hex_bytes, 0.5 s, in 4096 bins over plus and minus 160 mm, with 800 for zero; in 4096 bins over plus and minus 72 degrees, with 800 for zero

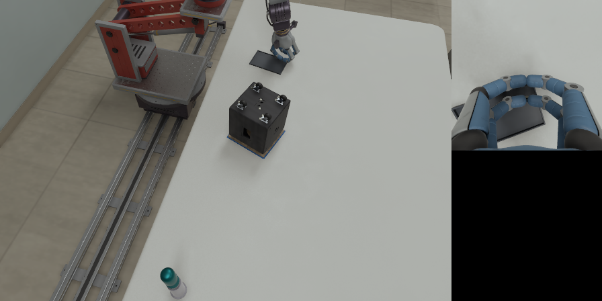R 262 984 1119, 24 97 8, 74 -13 -66, 0, tips 19 -7 130, 18 7 130, -18 9 131, -18 -9 130. Base. Camera 1001, 0 84 54, 100 0 0

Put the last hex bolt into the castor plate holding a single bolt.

8B586F482800800800FFF8008008008007F77F3800800800800800800800800800
